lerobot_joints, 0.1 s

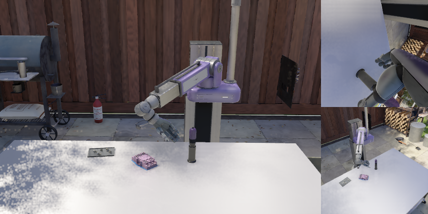R joints 38 79 153 35 -109 141, 564 -230 109, 58 61 -54, -81 38 -43, 93, tips 15 -10 122, 21 103 119, 4 105 123, -12 105 119, -28 101 98. Torso joints 655. Base. Camera 2117 -220 877, -94 -4 -35, -4 100 0
{"j1.pos": 38.4, "j2.pos": 79.2, "j3.pos": 152.8, "j4.pos": 35.3, "j5.pos": -109.4, "j6.pos": 140.5, "grip.pos": 100, "thumb_x.pos": 14.9, "thumb_y.pos": -10.1, "thumb_z.pos": 121.7, "index_x.pos": 21.0, "index_y.pos": 103.4, "index_z.pos": 119.0, "middle_x.pos": 3.6, "middle_y.pos": 105.0, "middle_z.pos": 122.9, "ring_x.pos": -12.4, "ring_y.pos": 105.5, "ring_z.pos": 119.4, "little_x.pos": -28.4, "little_y.pos": 101.5, "little_z.pos": 98.4, "t1.pos": 655.0, "forward.pos": 0.0, "left.pos": 0.0, "turn_left.pos": 0.0}

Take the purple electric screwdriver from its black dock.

{"j1.pos": 39.6, "j2.pos": 75.3, "j3.pos": 131.5, "j4.pos": 51.3, "j5.pos": -108.9, "j6.pos": 146.6, "grip.pos": 100, "thumb_x.pos": 14.9, "thumb_y.pos": -10.3, "thumb_z.pos": 121.6, "index_x.pos": 21.2, "index_y.pos": 102.8, "index_z.pos": 119.2, "middle_x.pos": 3.6, "middle_y.pos": 105.1, "middle_z.pos": 122.9, "ring_x.pos": -12.4, "ring_y.pos": 105.5, "ring_z.pos": 119.4, "little_x.pos": -28.4, "little_y.pos": 101.7, "little_z.pos": 98.5, "t1.pos": 655.0, "forward.pos": 0.0, "left.pos": 0.1, "turn_left.pos": 0.0}
